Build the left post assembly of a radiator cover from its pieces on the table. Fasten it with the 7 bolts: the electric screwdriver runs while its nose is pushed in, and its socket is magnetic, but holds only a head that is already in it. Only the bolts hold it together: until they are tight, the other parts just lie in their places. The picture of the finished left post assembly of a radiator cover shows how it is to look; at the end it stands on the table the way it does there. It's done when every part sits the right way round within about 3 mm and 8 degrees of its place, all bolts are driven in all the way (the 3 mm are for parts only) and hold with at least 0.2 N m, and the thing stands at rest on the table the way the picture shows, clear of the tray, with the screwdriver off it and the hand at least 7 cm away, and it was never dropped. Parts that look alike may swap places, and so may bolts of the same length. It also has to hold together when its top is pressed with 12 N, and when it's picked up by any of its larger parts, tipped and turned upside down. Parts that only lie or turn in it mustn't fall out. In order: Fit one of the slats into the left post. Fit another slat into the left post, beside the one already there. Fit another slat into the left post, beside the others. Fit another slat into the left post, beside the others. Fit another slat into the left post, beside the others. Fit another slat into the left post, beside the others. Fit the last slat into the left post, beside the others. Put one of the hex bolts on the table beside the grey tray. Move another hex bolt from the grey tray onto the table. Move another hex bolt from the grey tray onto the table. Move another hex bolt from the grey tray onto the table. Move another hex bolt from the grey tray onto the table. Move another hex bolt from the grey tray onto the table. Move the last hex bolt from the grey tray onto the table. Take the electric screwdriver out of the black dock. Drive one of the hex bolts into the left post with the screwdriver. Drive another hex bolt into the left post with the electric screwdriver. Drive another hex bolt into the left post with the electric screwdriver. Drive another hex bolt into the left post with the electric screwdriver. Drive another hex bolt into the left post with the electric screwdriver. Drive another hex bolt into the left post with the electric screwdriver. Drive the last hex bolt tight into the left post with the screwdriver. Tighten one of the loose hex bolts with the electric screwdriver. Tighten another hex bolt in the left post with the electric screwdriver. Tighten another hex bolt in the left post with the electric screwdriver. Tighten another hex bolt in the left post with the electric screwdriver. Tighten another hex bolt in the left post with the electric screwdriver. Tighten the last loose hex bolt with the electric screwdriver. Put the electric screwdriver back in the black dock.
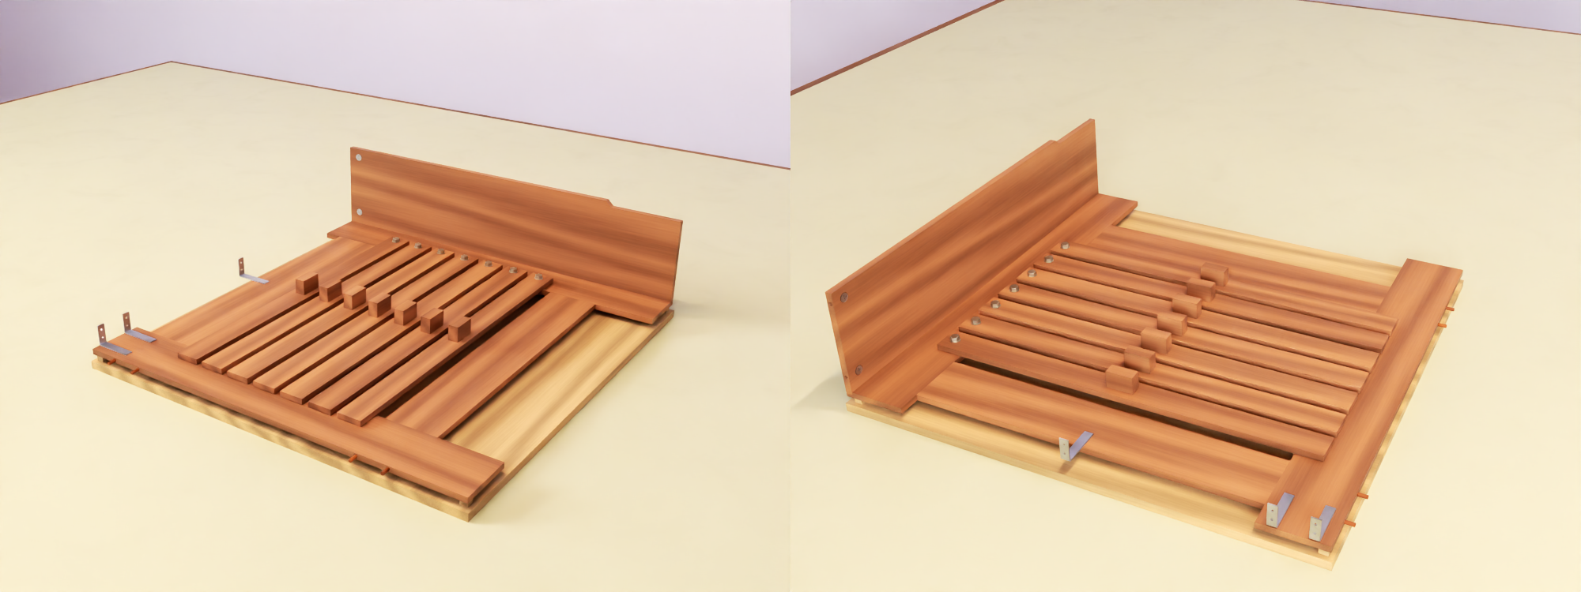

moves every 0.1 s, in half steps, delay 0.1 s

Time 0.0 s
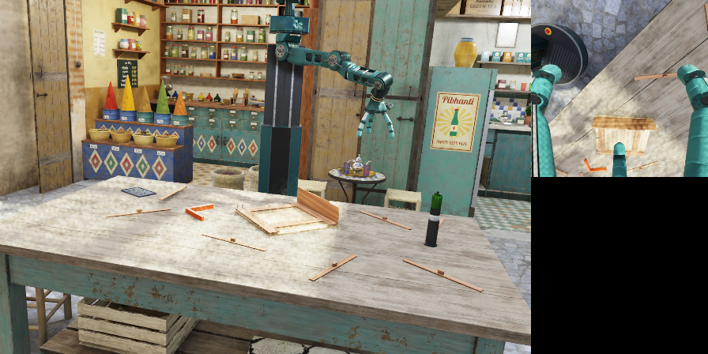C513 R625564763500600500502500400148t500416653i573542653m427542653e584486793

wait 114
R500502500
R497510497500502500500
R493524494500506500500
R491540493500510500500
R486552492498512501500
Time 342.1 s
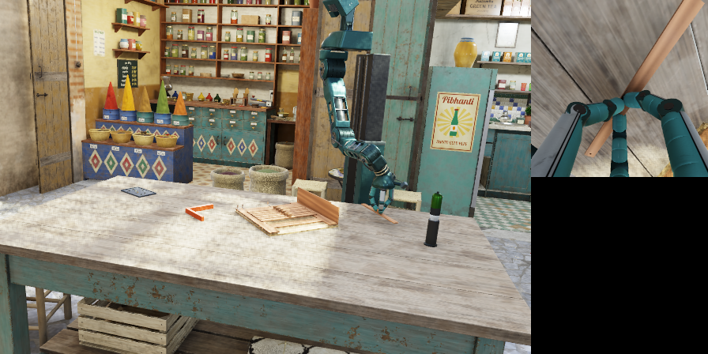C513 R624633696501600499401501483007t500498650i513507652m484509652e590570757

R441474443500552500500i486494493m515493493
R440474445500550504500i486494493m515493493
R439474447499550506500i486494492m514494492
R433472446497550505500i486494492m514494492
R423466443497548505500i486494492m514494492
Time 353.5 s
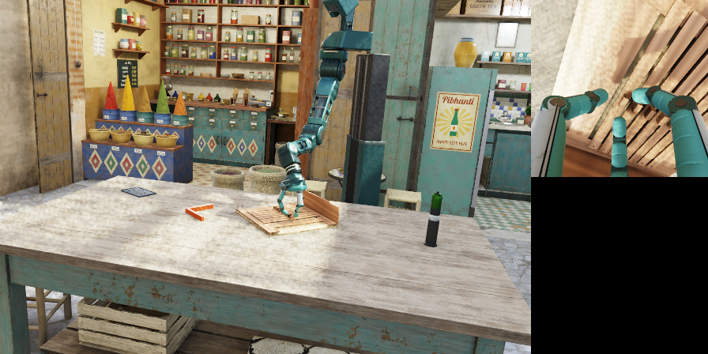C513 R534637685501600499457501590036t500475652i523513652m476514652e557569759

hold
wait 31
Rt500498501i502501501m498501501
Rt500485504i513507504m487507504
Rt500464505i531518505m469518505
Rt500453501i543525500m457525500
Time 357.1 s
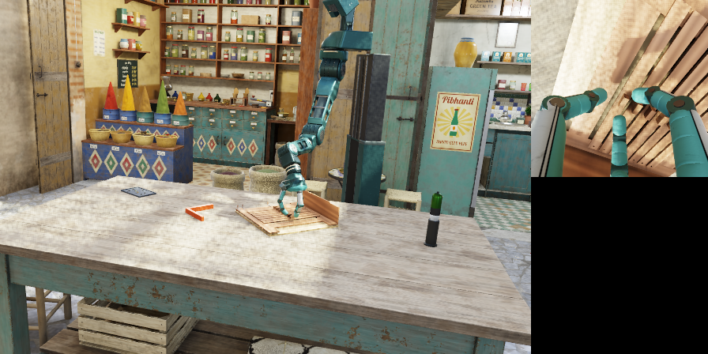C513 R534637685501600499457501590051t500466655i529517655m471517655e557569759

Rt500459497i538522496m462522496
Rt500475495
Rt500487496
hold
hold
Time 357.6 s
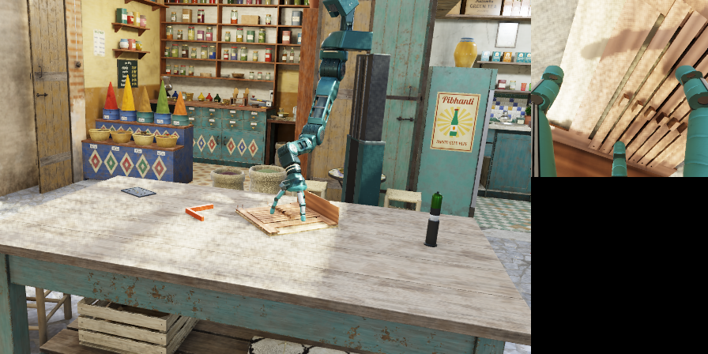C513 R534637685501600499457501590148t500417653i572542653m428541653e557569759

Rt500501500
hold
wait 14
R500498500t500502500i499499500m501499500
R500486500t500503501i497498501m502499501
R499470502500498500500t500512503i485492504m515492504
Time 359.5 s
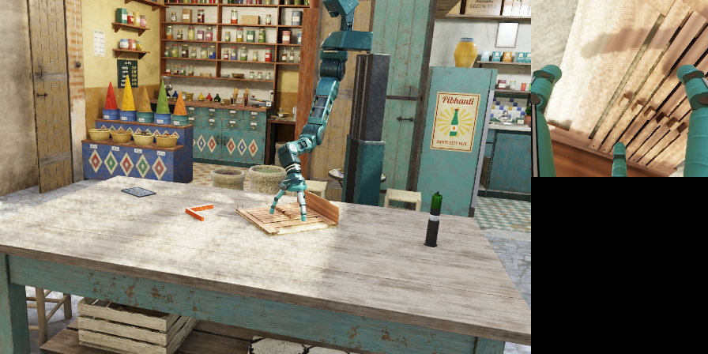C513 R534636685501600499457501590148t500417653i571541653m428541653e557569759

R500456500500490500500t500521504i472484505m528484505
R501448498502480501500t500532504i458476502m543475502
R500448496502472501500t500531500i460477496m540477496
R500452496502464501500t500524497i471483492m529483492
R501456498500464500500t500485495i522513495m478513495
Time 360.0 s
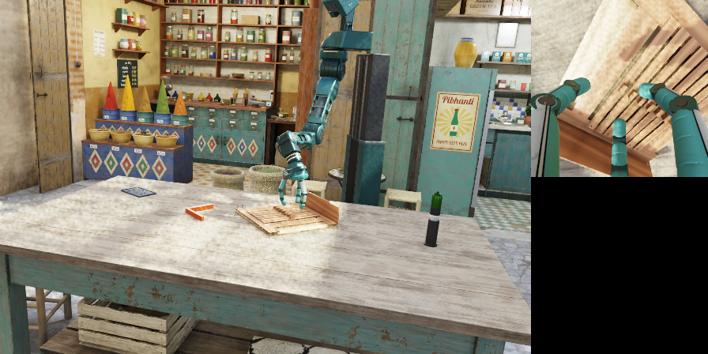C513 R534623685500600500439500580046t500458656i522513654m478513654e555567757

R503458499500466500500t500475497i536521499m464521499
R502464501500472500500t500477498m466520500
R502470501501478498500
R500484500501488498500i506503499
R500494500
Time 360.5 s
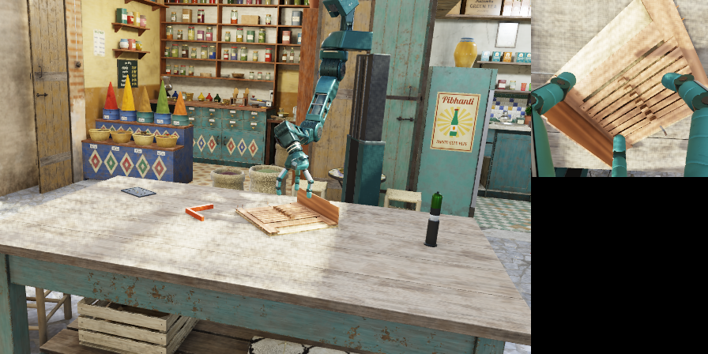C513 R535614685500600499423501564118t500432653i558533653m442534653e553564754

hold
hold
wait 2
B498500498
R494500504 B488500490
R481500511500504500500 B474501476
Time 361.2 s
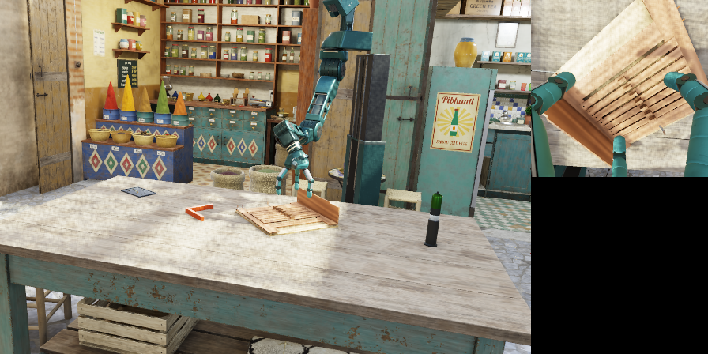C513 R534615686501600500423501564119t500432653i559534653m441534653e554564755

R470496521499508502500 B460501463
R469494532501510503500 B449502454
R473496530501510503500 B443503449
R477498524500508500500 B442503448
B446502453
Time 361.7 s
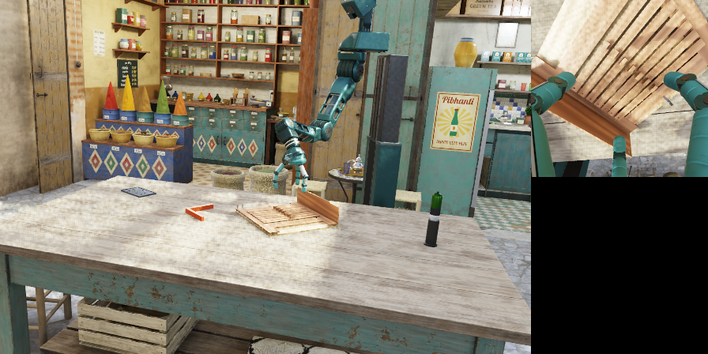C513 R534614707500600500440500580119t500432653i559534653m441534653e566565767

R499504496500498500500 B454502460
R510504482500496500500 B467501470
R518502471500494500500 B482501484
R522502465500490500500 B499500491
R515502474 B517500483
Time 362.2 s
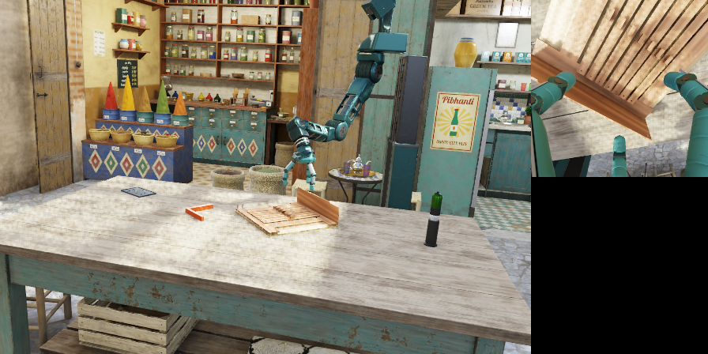C513 R545614713500600499447500585119t500432653i559534653m441534653e583564773

R492502499500500498500 B533499467
R468504523500506498500 B544498454
R461502538498510498500 B547498450
R478500526 B540499457
R504498500500500500500 B527499471
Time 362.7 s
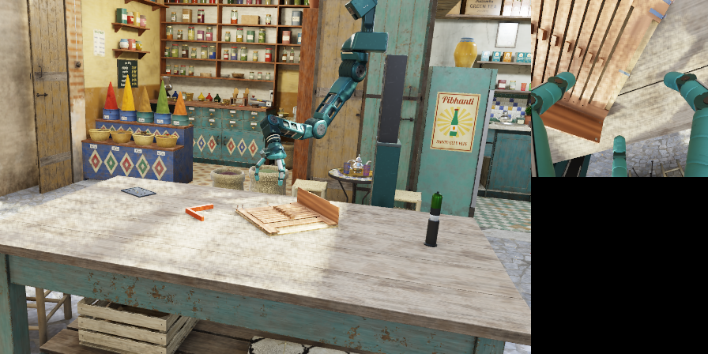C513 R507615736501600499463501593119t500432653i559534653m441534653e557564786

R528496472502494502500 B511500488
R542494454502490502500 B505500499
R540496454502488502500 B509500503
R520500472500492502500 B517500502
R498506494 B524500501
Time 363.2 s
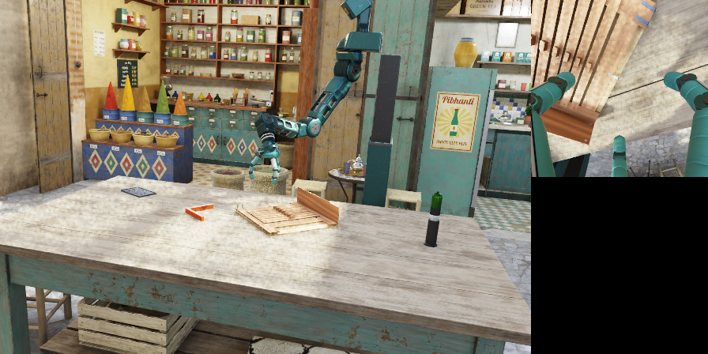C513 R507614731499600500458499591119t500432653i559534653m441534653e552564785

B531500501
B538500501
B543500501
B548500501
B553500501
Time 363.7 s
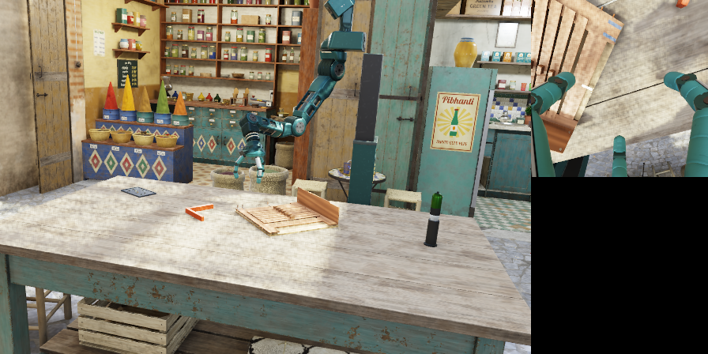C513 R489614735499600500457500590119t500432653i559534653m441534653e537564789

B558500501
R496500502 B562500501
R500500500 B565500502
B568500502
B570500502
